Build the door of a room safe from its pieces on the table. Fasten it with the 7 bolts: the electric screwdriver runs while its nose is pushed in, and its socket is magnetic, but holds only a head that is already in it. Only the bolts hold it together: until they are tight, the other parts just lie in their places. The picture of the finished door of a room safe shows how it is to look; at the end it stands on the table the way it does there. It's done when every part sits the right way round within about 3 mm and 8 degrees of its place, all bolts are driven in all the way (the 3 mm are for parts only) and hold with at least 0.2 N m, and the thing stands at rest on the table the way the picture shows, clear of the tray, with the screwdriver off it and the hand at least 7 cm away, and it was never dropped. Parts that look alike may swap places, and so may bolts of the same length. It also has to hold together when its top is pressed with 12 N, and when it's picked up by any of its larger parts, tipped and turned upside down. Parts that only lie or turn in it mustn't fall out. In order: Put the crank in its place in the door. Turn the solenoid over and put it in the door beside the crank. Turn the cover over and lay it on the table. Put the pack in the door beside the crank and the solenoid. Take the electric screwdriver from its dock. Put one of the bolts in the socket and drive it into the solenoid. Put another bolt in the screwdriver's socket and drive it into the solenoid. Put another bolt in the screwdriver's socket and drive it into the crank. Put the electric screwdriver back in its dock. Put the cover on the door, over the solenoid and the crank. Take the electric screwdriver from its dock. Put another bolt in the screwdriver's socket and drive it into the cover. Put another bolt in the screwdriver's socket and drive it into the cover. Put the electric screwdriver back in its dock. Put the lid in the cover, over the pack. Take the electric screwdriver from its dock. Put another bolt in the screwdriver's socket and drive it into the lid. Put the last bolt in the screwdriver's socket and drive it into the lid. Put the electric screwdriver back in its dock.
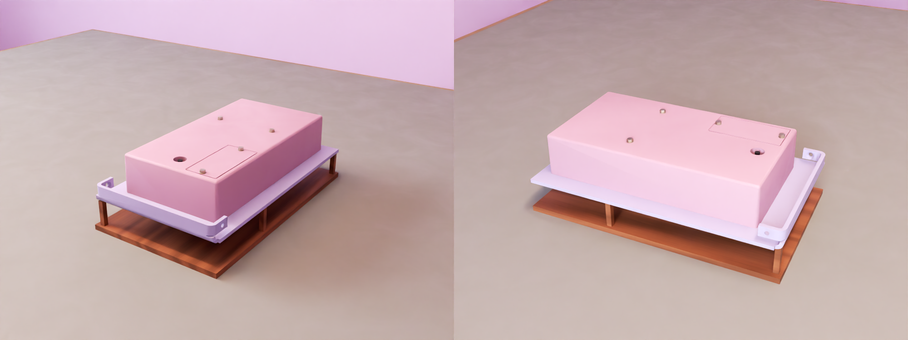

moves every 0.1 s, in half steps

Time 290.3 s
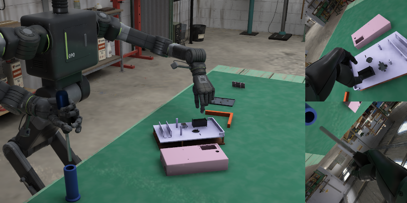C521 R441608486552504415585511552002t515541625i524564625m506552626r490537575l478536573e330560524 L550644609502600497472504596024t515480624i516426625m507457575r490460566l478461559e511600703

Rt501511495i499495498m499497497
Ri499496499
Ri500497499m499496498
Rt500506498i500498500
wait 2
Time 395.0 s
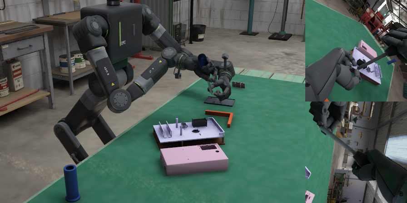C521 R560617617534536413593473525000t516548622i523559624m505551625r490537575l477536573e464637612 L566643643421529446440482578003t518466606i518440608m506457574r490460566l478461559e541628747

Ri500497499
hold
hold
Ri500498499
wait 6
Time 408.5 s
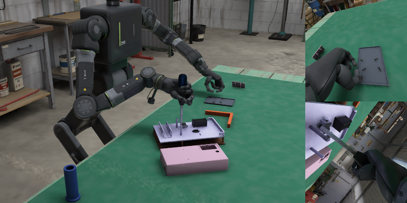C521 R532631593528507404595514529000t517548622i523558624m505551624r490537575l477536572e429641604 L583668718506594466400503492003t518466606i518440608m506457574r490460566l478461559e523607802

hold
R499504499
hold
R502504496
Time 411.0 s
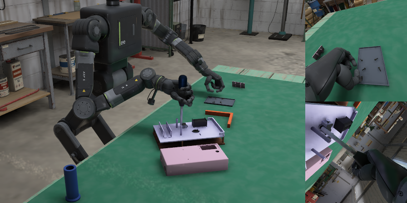C521 R532632593528508404595514529000t517548622i523558624m505551624r490537575l477536572e427645613 L583668718506594466400503492003t518466606i518440608m506457574r490460566l478461559e522607802

R500506497
hold
hold
hold
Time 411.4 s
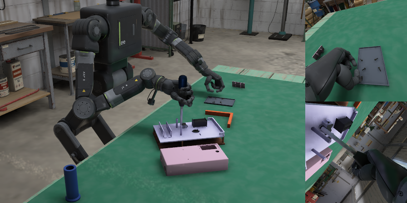C521 R532633593528508404595514529000t517548622i523558624m505551624r490537575l477536572e427645613 L583668718506594466400503492003t518466606i518440608m506457574r490460566l478461559e522607802

hold
R500506497
hold
hold
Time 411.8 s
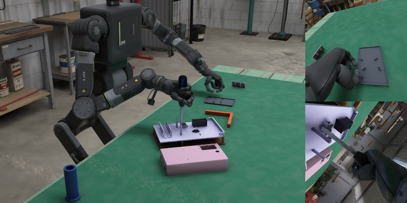C521 R532633593528508404595514529000t517548622i523558624m505551624r490537575l477536572e427645613 L583668718506594466400503492003t518466606i518440608m506457574r490460566l478461559e522607802

hold
R500506497
hold
hold
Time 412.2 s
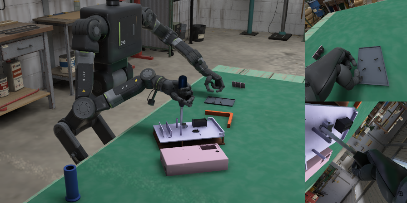C521 R532633593528508404595514529000t517548622i523558624m505551624r490537575l477536572e427645613 L583668718506594466400503492003t518466606i518440608m506457574r490460566l478461559e522607802

hold
hold
hold
hold
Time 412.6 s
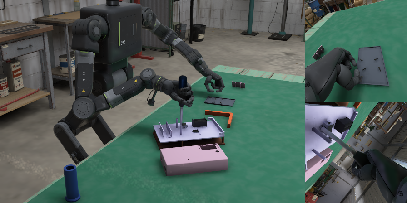C521 R532633593529508404595514529000t517548622i523558624m505551624r490537575l477536573e427645613 L583668718506594466400503492003t518466606i518440608m506457574r490460566l478461559e522607802

Re494526583
hold
R499498499
R500486500
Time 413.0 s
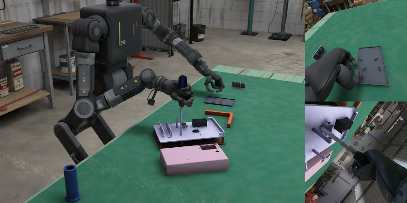C521 R532633593528508404595514529000t517548622i523558624m505551624r490537575l477536572e426648623 L583668718506594466400503492003t518466606i518440608m506457574r490460566l478461559e522607802

R500482500
R500478500
R499480501
hold
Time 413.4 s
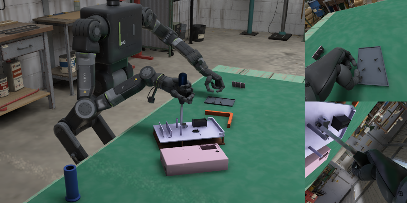C521 R532630593528507404595514529000t517548622i523558624m505551624r490537575l477536572e427648623 L583668717506594466400503492003t518466606i518440608m506457574r490460566l478461559e522607802

hold
R500498497
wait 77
L500502497
L500506492500496500500
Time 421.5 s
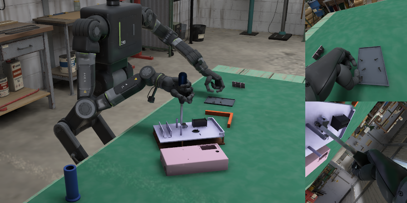C521 R532630594528507404595514529000t517548622i523558624m505551624r490537575l477536572e428648623 L583668718506594466400503492003t518466606i518440608m506457574r490460566l478461559e522607802

L499516484500494500500
L498524477500490500500
L498530477500490500500
L499526484
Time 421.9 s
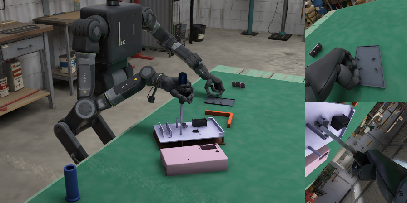C521 R532630594528507404595514529000t517548622i523558624m505551624r490537575l477536572e428648623 L583672714507594466401503487003t518466606i518440608m506457574r490460566l478461559e521615797

L500520494
L500508497
hold
hold
hold
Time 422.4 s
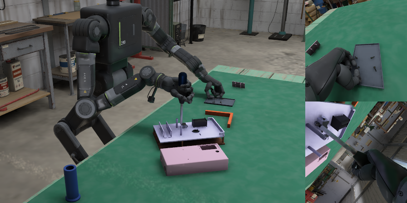C521 R532630594528507404595514529000t517548622i523558624m505551624r490537575l477536572e428648623 L583675713508594466401503486003t518466606i518440608m506457574r490460566l478461559e520617796

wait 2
L500502500
hold
L500504497
hold
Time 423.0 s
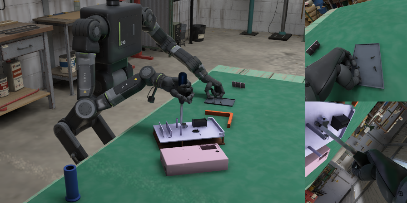C521 R532629594528507404595514529000t517548622i523558624m505551624r490537575l477536572e428648623 L583675713508594466401503486003t518466606i518440608m506457574r490460566l478461559e520617796

L499504499
hold
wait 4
Le480522491
Li500501500
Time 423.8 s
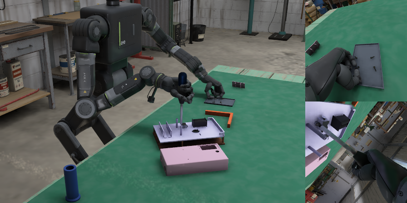C521 R532630593528507404595514529000t517548622i523558624m505551624r490537575l477536572e428648623 L583675713508594466401503486002t518466606i518440608m506457574r490460566l478461559e519618795

L500504500t499496500i500505500
Lt500496500
L499506499i501505500
Lt500498500i501505500
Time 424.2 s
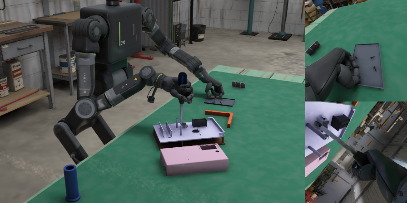C521 R532629593528507404595514529000t517548622i523558624m505551624r490537575l477536572e428648623 L583676713508594466401503486000t518463606i519445608m506457574r490460566l478461559e517620795

hold
Lt499499500
Lt500497501
Lt500501500i500501500
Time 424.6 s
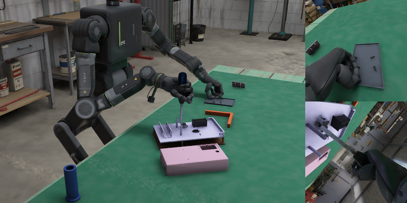C521 R532629594528507404595514529000t517548622i523558624m505551624r490537575l477536572e428648623 L583676713508594466401503486000t518461606i520448608m506457574r490460566l478461559e517620795

Lt500499499i500503498m500500498r500500498l500499499
Lt500498498m500500497r500500497l501500497
L499506499i501504498m500500497l501499497
Lm500500497r500500497
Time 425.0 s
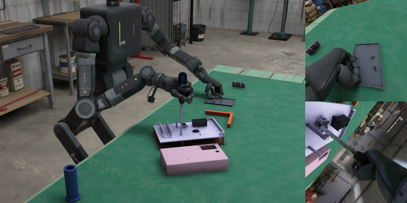C521 R532630593528507404595514529000t517548622i523558624m505551624r490537575l477536572e428648623 L583676713508594466401503486000t518462605i519449607m506457571r490460563l479461557e517620795

Lm500500497r500500497l501500498
Li500503499m500500497l500500498
Lm500500497r500500497l500500498
Lm500500497l500499498
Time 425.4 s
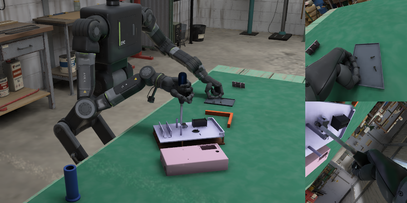C521 R532629594528507404595514529000t517548622i523558624m505551624r490537575l477536572e428648623 L583676713508594466401503486000t518462605i520449607m506457568r490460561l479461555e517620795

Lr500499498l500499498
Lm500499498
Lr500499499l500499499
Lr500499499e443560469
Lt500494498i501505498
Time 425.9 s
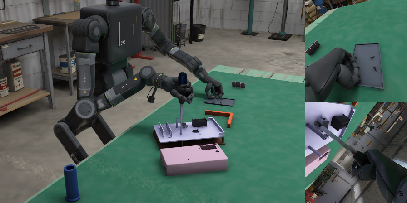C521 R532630594528507404595514529000t517548622i523558624m505551624r490537575l477536572e428648623 L583676713508594466401503486000t518462605i520449607m506456565r490459558l478459552e515623793

L497504500t501490495i502509494r500499500
L499502499t501486492i502513491r500499499
L500500497m500500499l500500499
L500496497
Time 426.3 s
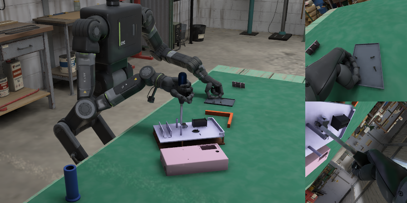C521 R532629593528507404595514529000t517548622i523558624m505551624r490537575l477536572e428648623 L583676713508594466401503486000t518461606i520449607m506456565r490458557l478459552e510627791

L500490497m500499498r499499499
L500484497l500499499
L500484500
L500488500r500500499
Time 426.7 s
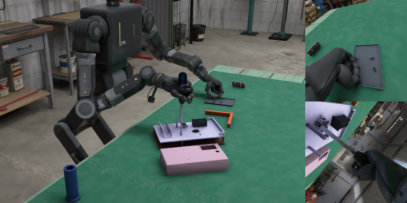C521 R532629594528507404595514529000t517548622i523558624m505551624r490537575l477536572e428648623 L583674713508594466401503486000t518461606i520449608m506455563r489457556l478458551e511627791

L499492499
L499496499
hold
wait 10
Lt502486492
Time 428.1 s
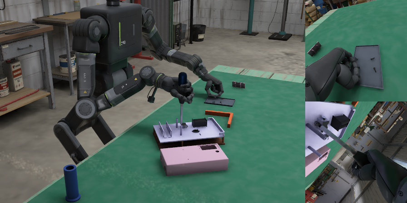C521 R532630594528507404595514529000t517548622i523558624m505551624r490537575l477536572e428648623 L583673713508594466401503486000t518461606i520449608m506455563r490457556l478458551e511627792

hold
hold
L500496497
R499486499 L500488497
R499472499 L500478497499502501500
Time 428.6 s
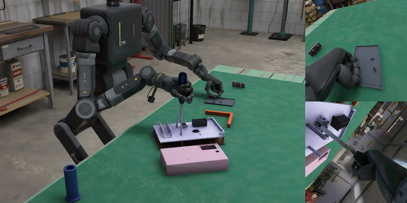C521 R532629594528507404595515529000t517548622i523558624m505551624r490537575l477536572e428648623 L583672713508594466401503486000t518461606i520449608m506455563r490457556l478458551e511627792

R501450499 L500464483494508506500
R503434497 L499452465486516511500
R503418500504500499500 L501446438477526516500
R503410500507500496500 L503450422471534519500
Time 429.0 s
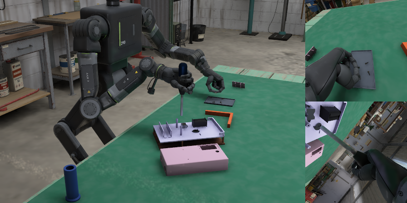C521 R532618594528507404595514529000t517548622i523558624m505551624r490537575l477536572e435647620 L583664707498591458400496496000t518461606i520449608m506455563r490457556l478458551e517623792

R507396504511500492500e583478465 L502456407466540525500
R511388506516500490500e602462444 L501460400463544527500
R517382509517500489500e617448440 L501466394458546529500
R521386510519502488500e620436443 L498472391458548529500
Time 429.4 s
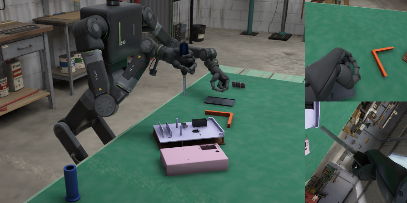C521 R534600595529512405595507530000t517548622i523558624m505551624r490537575l477536572e453641612 L582657690473578444404483522000t518461606i520449608m506455563r490457556l478458551e529621785

R532386519519502488500e623416443 L492476391456548529500
R543394528519500488500e619404447 L487476391457546527500
R552422536519500488500e599424482 L483478389460544527500
R556460544519500488500 L477478389463542525500
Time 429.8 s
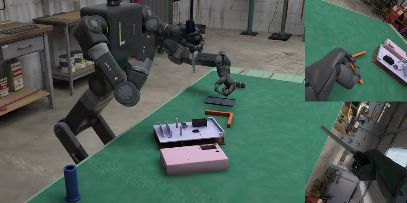C521 R543578600530521407595494529000t517548622i523558624m505551624r490537575l477536572e475625603 L580652666438549439423477560000t518461606i520449608m506455563r490457556l478458551e537627765

R557514551517500489500e532496530 L468480400468534519500
R554556554517500486500e497514517 L462486417474528516500
R546588545517500486500e470522492 L459488437486518511500
R536598532517500486500e459522481 L461488451491508505500
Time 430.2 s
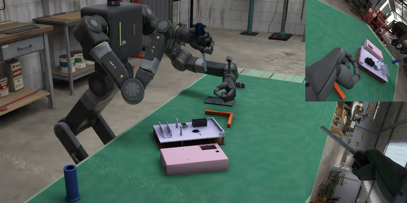C521 R554586610531529410595483528000t517548622i523558624m505551624r490537575l477536572e478625607 L573648649421530446440482578000t518461606i520449608m506455563r490457556l478458551e540630745

R525606520516500488500e451524478 L465490467
R517602517514498489500 L471494478500500500500
R511594514511498492500 L482496490
R507578513509500495500
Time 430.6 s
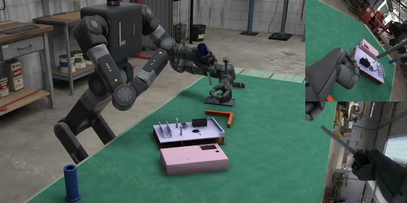C521 R559605614534534412593475526000t517548622i523558624m505551624r490537575l477536572e468631606 L568647644421529447441482579000t518461606i520449608m506455563r490457556l478458551e538631743

R507556510506500497500
R507536510 L500498500t502486491
R504516507
hold
